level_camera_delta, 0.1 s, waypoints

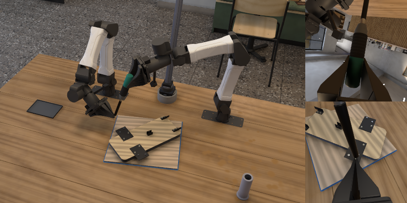R -164 1050 1150, 61 62 -49, -46 -22 -86, 1. L -92 877 1156, -89 22 -40, 43 9 -90, 30. Camera 1150, 1 64 77, 100 -1 0

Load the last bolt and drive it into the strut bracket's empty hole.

R500499500500500500499 L500500500500500500490
